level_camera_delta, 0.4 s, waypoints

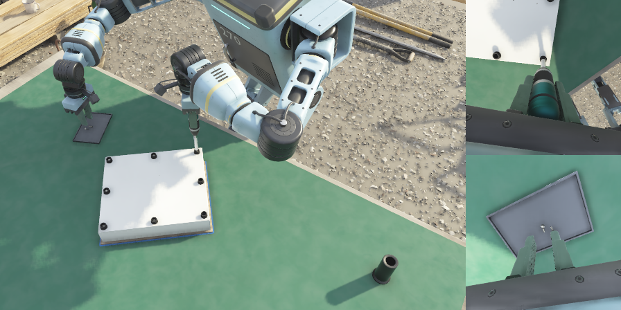R -516 1018 1043, 0 100 0, -33 0 -95, 24. L -115 850 868, -1 100 1, -2 -1 100, 31. Base. Camera 1819, 0 76 65, 100 0 0

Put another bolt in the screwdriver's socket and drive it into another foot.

R500500500 L500500502500500500469 B500500500
